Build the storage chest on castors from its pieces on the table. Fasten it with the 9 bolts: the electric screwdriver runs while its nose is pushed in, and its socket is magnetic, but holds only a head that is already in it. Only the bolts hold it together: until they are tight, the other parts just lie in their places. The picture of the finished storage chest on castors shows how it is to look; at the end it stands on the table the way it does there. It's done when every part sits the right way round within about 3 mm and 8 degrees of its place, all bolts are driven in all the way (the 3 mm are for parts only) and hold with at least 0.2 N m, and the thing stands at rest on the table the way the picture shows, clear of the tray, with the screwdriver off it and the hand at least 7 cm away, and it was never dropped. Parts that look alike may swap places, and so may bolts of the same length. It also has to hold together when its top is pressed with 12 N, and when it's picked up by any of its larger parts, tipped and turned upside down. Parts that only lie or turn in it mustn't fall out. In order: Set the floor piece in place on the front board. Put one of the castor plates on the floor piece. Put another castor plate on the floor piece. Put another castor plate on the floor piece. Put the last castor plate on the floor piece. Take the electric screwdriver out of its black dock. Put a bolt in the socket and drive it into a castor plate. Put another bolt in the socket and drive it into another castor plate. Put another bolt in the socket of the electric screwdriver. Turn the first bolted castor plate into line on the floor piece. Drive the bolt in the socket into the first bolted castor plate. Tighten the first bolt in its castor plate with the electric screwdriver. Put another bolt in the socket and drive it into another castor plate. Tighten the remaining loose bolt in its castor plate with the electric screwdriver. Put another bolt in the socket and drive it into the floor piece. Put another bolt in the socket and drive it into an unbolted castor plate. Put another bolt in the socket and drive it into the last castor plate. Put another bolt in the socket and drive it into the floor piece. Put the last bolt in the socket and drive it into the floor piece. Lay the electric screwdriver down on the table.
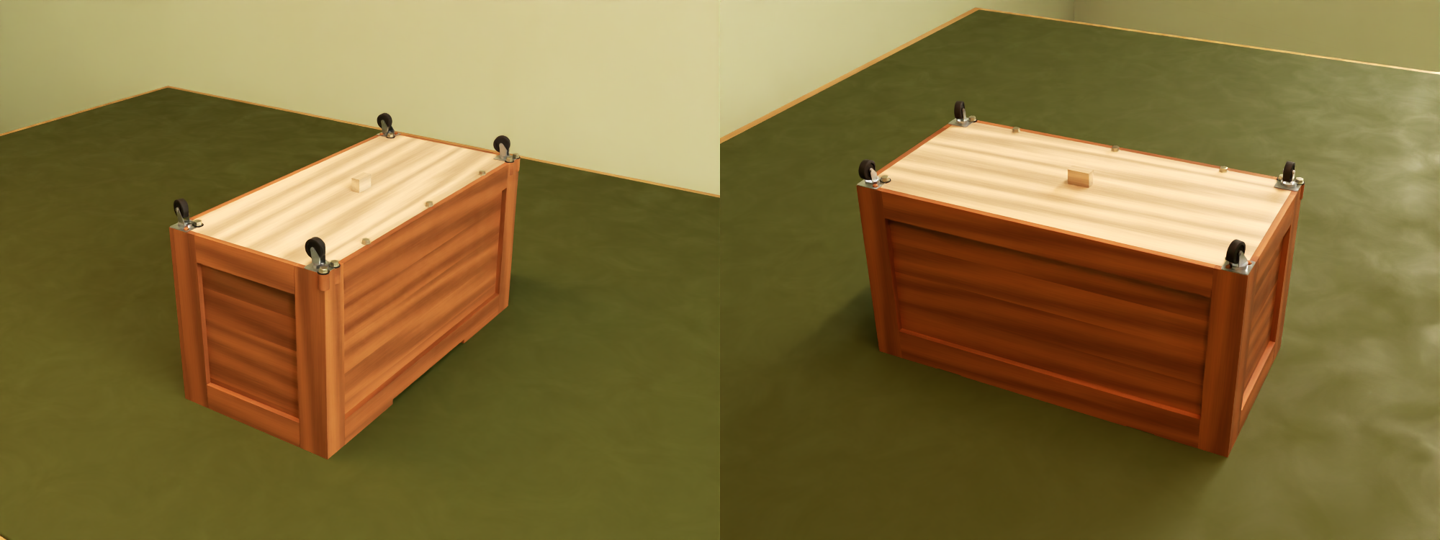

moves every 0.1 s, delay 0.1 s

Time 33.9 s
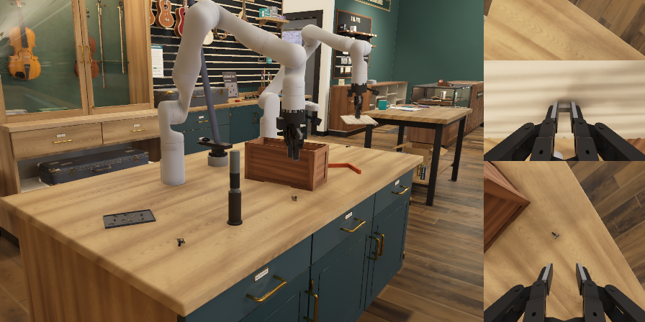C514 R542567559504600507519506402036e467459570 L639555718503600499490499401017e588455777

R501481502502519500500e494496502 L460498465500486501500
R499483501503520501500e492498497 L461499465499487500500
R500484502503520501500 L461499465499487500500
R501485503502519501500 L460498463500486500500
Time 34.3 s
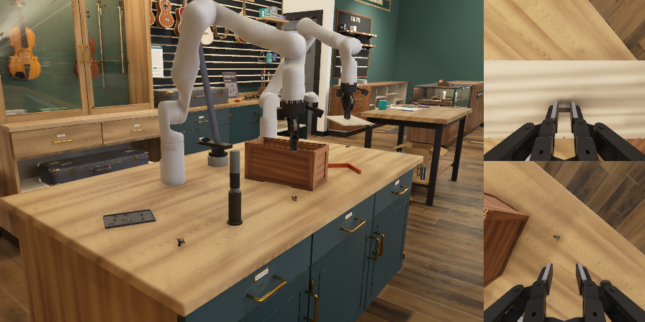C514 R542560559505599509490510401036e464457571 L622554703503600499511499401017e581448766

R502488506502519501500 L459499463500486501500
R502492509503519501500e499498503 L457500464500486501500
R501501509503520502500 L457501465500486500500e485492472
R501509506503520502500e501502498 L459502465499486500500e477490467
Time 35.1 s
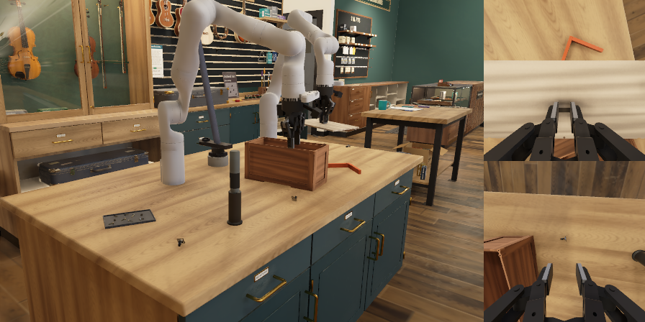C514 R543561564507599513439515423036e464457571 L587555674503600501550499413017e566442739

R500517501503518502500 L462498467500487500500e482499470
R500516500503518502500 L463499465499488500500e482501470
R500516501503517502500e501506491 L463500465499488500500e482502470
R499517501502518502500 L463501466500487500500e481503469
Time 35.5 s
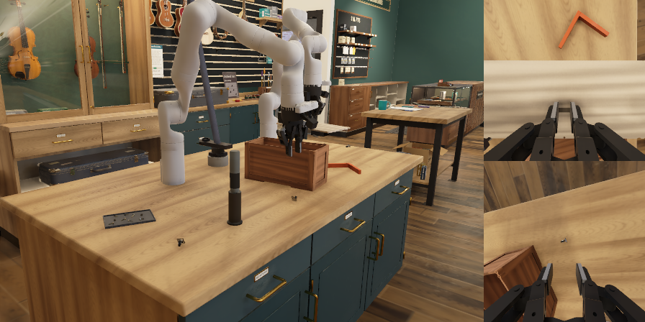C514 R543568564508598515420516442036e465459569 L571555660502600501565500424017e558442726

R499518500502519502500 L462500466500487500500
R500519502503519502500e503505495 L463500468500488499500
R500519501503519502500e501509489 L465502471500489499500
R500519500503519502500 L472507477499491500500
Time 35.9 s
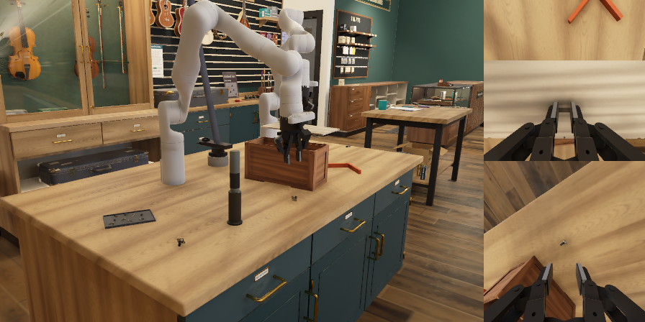C514 R543576564509598517407515467036e467462566 L555555646503600502579499438017e553445714

R502518500503520502500 L480512482499493500500
R501519500504520503500e504509491 L490513490
R500519501504519503500 L497511497
R500518501503519503500 L501506500
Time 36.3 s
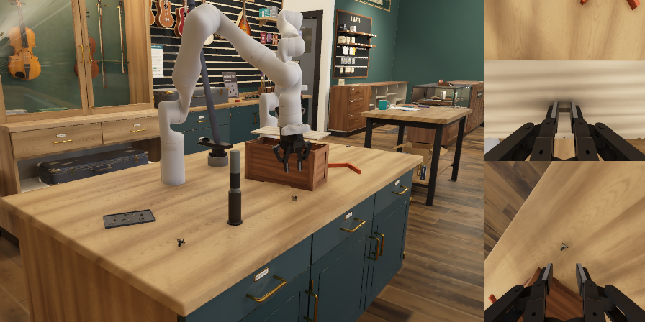C514 R543584564511598519401512495036e468465563 L548559640503600502584499445017e553447708

R500518501503519503500e503508492 L501502500500500501500
R502518500503519503500e502511488 L500499500
R501519499504519503500
R502519501504519503500
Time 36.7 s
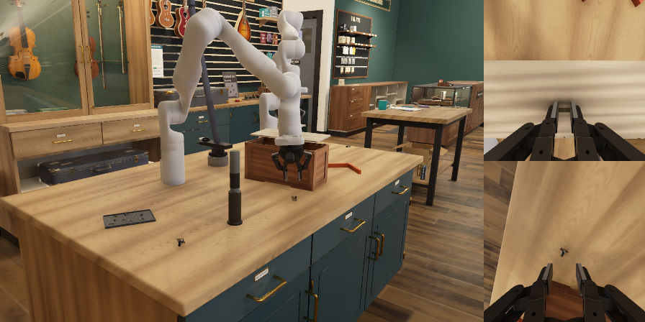C514 R544592564512597521403507524036e470469559 L548561640502600502584499445017e553447707

R501520501503519503500e504511491
R500522503503516503500
R500521502502512502500
R500517502501506501500
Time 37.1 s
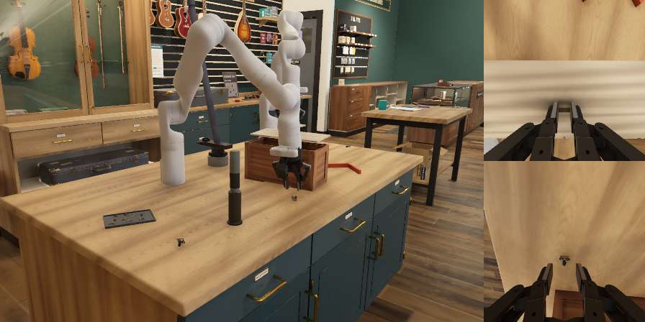C514 R544600564513597523412501547036e473474556 L548561640502600502584499445017e553447708

R502512502
R502506502
hold
hold
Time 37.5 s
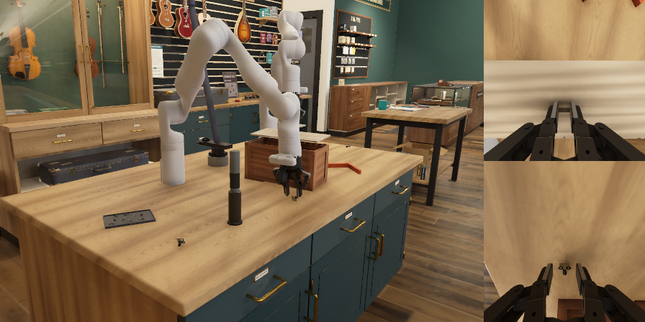C514 R544605565513596523414500550036e475475555 L548560640502600502584499445017e553447708

hold
hold
R500500499
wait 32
R500502501 L499502497
R501506502 L497505493501500499500
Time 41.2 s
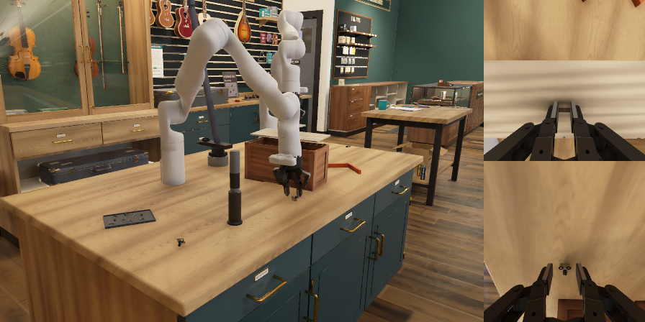C514 R544605565513597522413500550036e475475555 L548561640502600502584499445017e553447707

R501509503 L494508489502499498500
R501510502 L492509486503499498500
R501509501 L493509488502500498500
R500507501 L497508493
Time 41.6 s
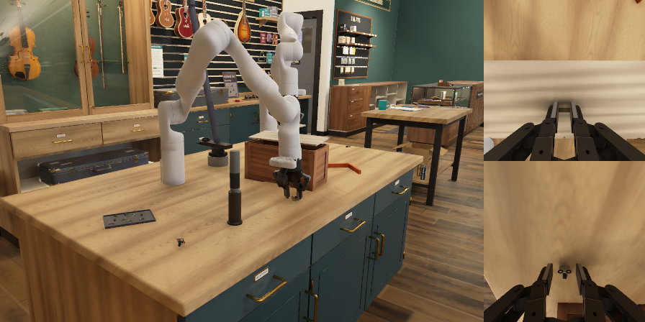C514 R545608566513597523413500550036e476478554 L545564635504600505584499446017e552451699

R500503501 L499507498
L500507500
R500500501500500500464 L499505501
L499502501
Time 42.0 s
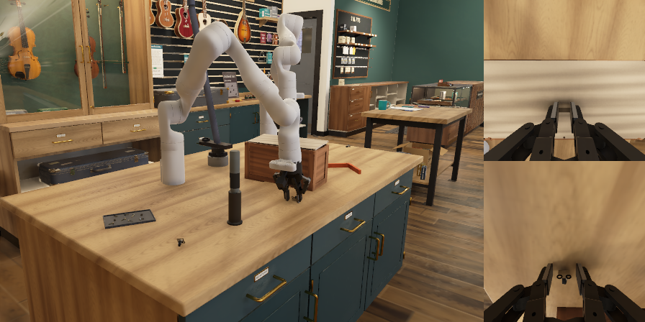C514 R545610566513597523413500550036e477478554 L545567634505600505584499446017e552452698

L498501501501500501500
R500500500
hold
hold
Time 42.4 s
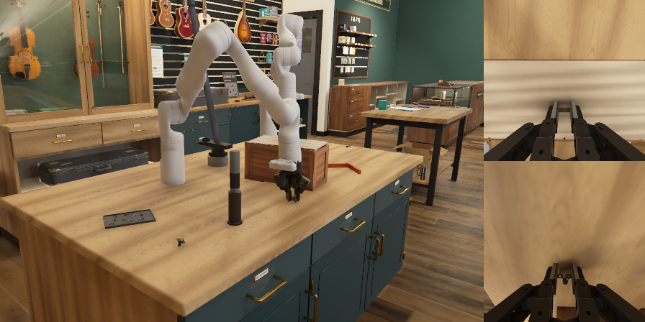C514 R545609566513597523413500550020e477478554 L544567634505600505584499446017e552452698

L499501499
L499502498500500501500
L499502498499500501500
L500503500498500502500
L501501500
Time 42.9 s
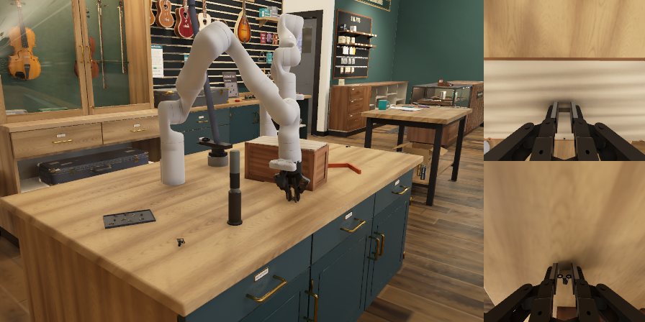C514 R545609566513597523413500550020e477478554 L544568634503600505584500445017e553452698

L501501501497500501500
L501502501497500501500
L501502501498500502500
L501502501499500501500
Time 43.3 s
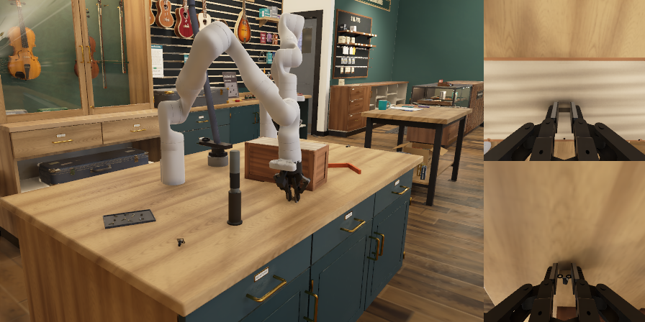C514 R545609566513597523413500550020e477478554 L544569634501600501584500445017e554451700

hold
hold
hold
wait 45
L501502501500500500515
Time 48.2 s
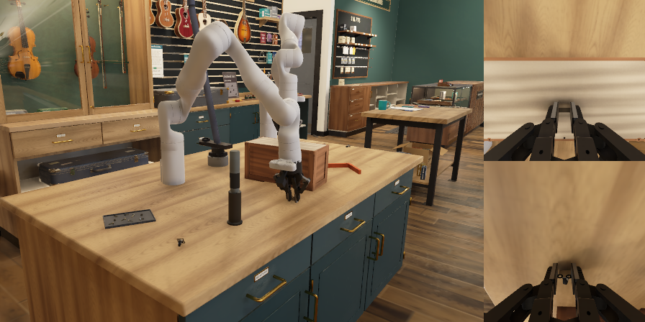C514 R545609566513597523413500550020e477478554 L544569634501600500584499445017e554451700

R501496500
R501489500
R500475499501500499500
R499462498503500497500
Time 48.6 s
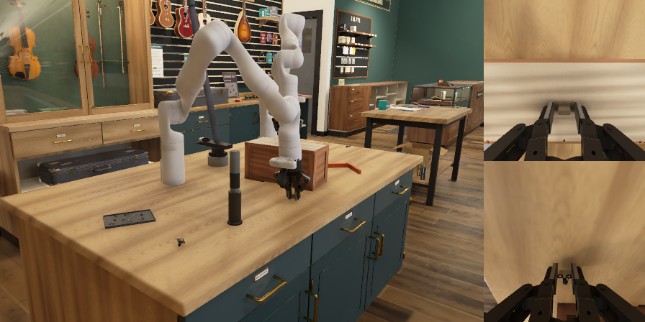C514 R545605567514596523413500550020e475475555 L544570634500600500584500445032e554451700

R499453499507501494500 L499495499
R500448502511502492500 L499490500
R500445502514502490500e456492487 L501478501500499500500
R500443502516502489500 L504467504500499500497
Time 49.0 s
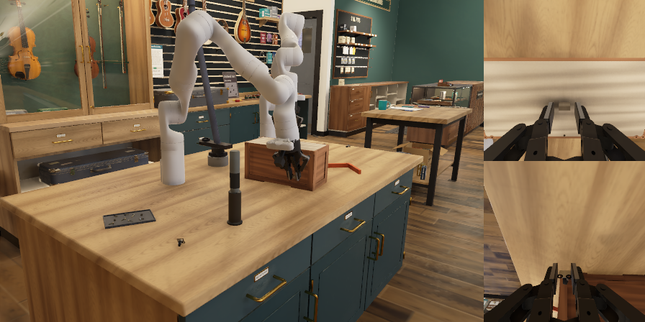C514 R545583567525591534415504552020e459469553 L544565634501600500584500446032e553450702

R501445507517502488500 L510459509500498500500
R503449514518502488500 L514459516500497500500
R503455522518502488500 L519458519500496500500
R503461528518502487500 L520456521500496501496
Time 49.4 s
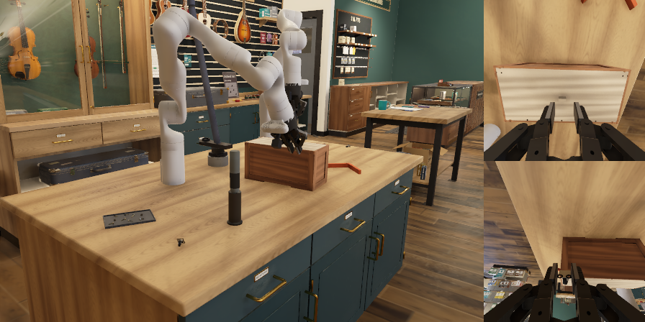C514 R546562572540575552418505556020e443470548 L550548640501600499586499449029e552444714

R504467535518502487500 L522457522501496501500
R505472540518502488500 L523459522501495500497
R506476546517502488500e481521482 L522461522501495500500
R507479550517502488500 L519462521501496500500
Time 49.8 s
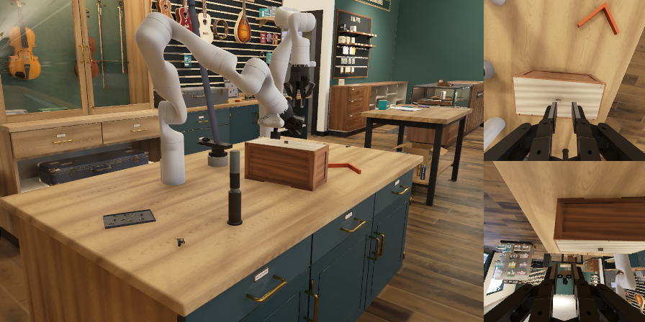C514 R548550588553553566420505560020e433476541 L559530649501600499589499455023e550440726

R507482552517502488500 L516467518501497500500
R506484552517501488500 L513472514501497500500
R505485553517501488500 L510481510
R505485554517501489500 L506488506501499500503
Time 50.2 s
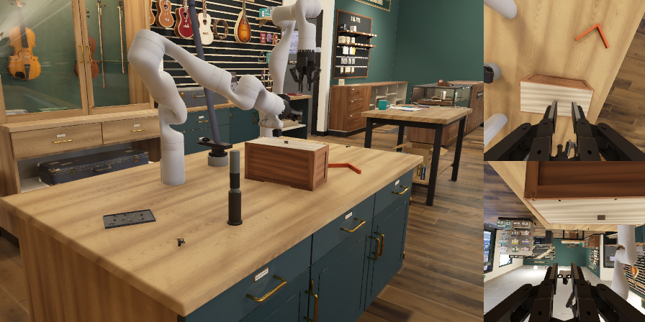C514 R551542610561527575422504562020e431493530 L564518655501600499591499458023e549439732

R505486553516501490500 L503495503501499500503
R505487550515501491500 L502498501500499500503
R507490542512501493500 L501500500500500500495
R510494535507501495500
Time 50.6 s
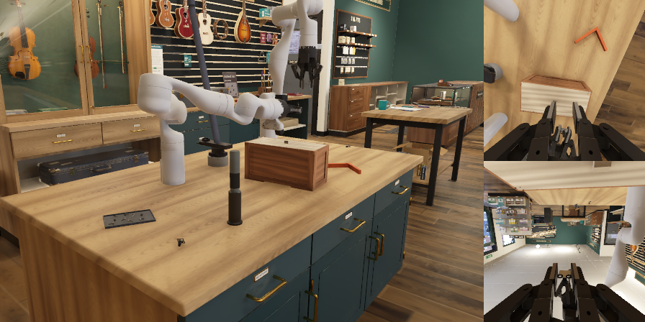C514 R554537630563504577423501563020e441524520 L565516656501600499591499459026e549439732

R511497525504501497500
R509499517502500499500
R506501509
hold
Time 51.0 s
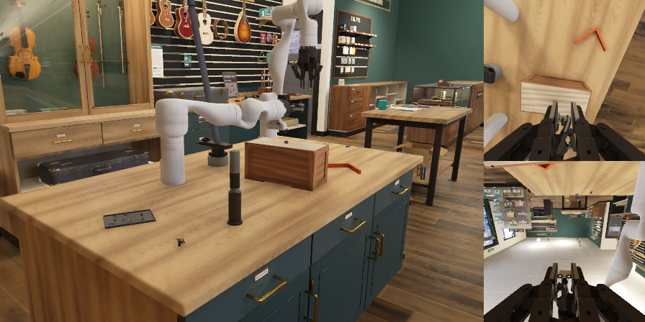C514 R558536637564500577423501564020e450533521 L565516656501600499591499459021e549439732

R501500501
hold
hold
hold
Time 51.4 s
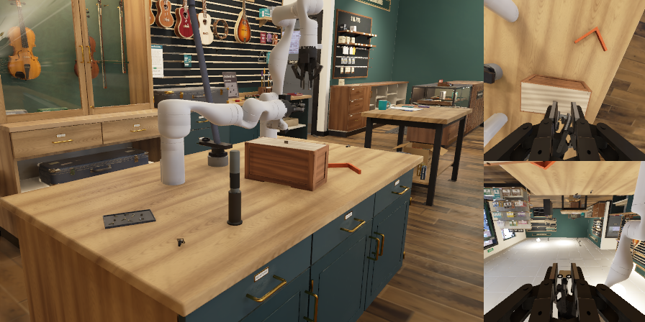C514 R558536638564500577423501564020e450534521 L565516656501600500591499459021e549439732

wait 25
L499501498
L497502493501499500500
L494505487502498499500
L490507479502497498500
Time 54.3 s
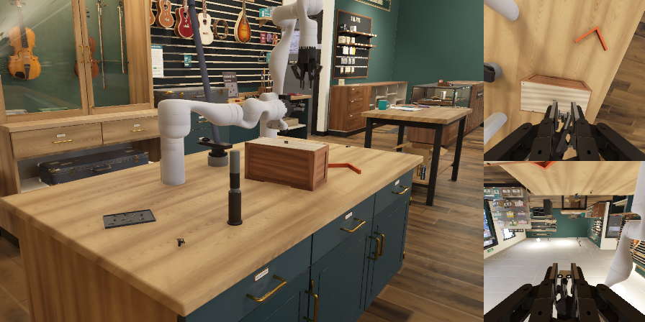C514 R558536638564500577423501564020e450534521 L564517653501600501592499460021e550440729

L487509475503496497500
L486510474503496498500
L489511479502497498500
L494510489
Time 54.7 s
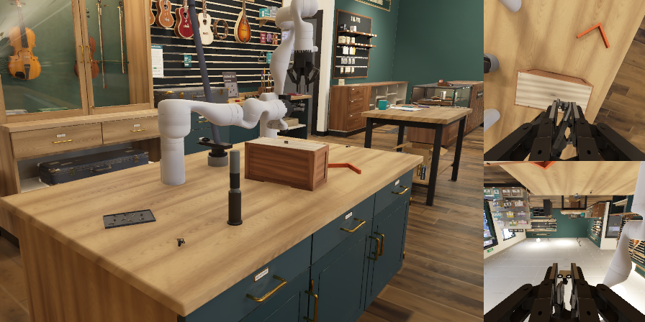C514 R558536638564500577423501564020e450534521 L559521643504600505594498465021e552443717

L498508496
L500504500
hold
hold
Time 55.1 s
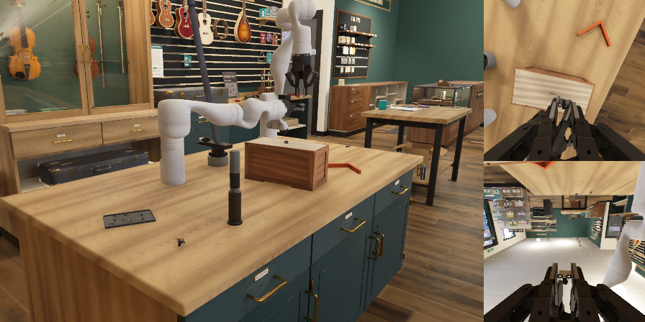C514 R558536638564500577423501564020e450534521 L558524642505600505594497465021e552444716

L500499500
hold
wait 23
L500503500501500499500
L500506500
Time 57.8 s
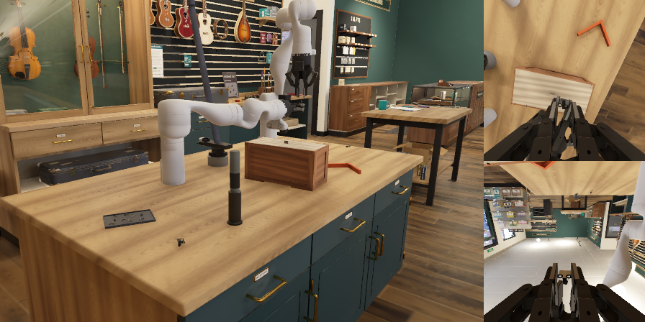C514 R558536638564500577423501564020e450534521 L558524642505600505594497465021e551444716

L499509500501501499500
L500508500
L499508500501500499500
L500506500
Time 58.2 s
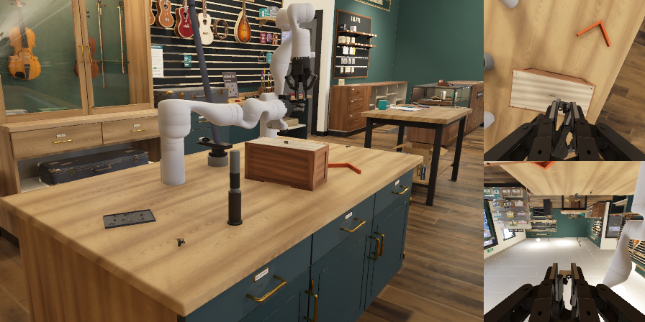C514 R558536638564500577423501564020e450534521 L558527642506600506593496465021e551444715

L500504499
hold
hold
L500500501500500500479
hold
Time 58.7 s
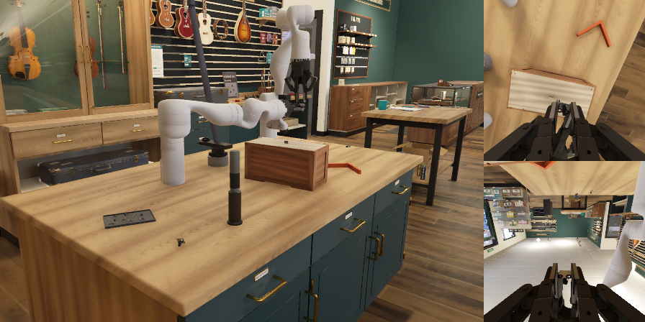C514 R558536638564500577423501564020e450534521 L558528642507600506594496465021e551444714

hold
hold
hold
hold
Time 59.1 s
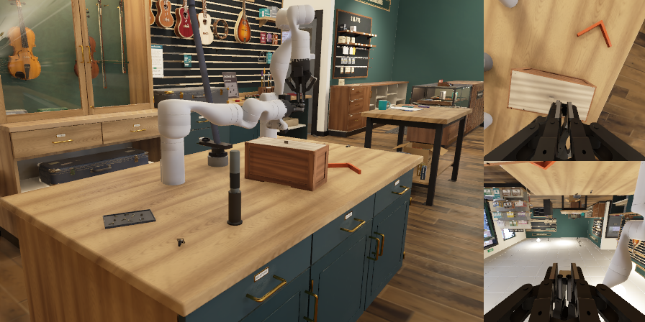C514 R558536638564500577423501564020e450534521 L558528642507600506594496465008e551444714

hold
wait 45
R500500500500500500516
hold
hold
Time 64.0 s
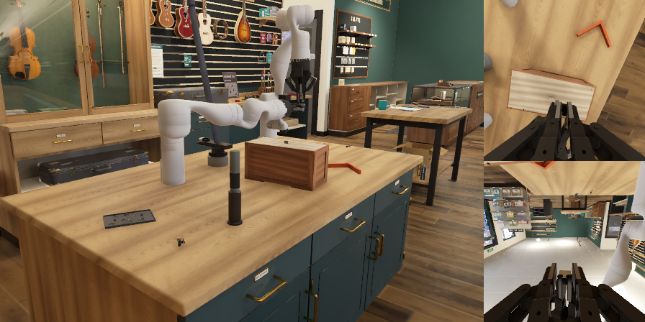C514 R558536638564500577423501564036e450534521 L558528642507600506594496465008e551444714

hold
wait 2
R499500498 L500498498
R495501493 L501495496
R490501485 L502498489499500501500
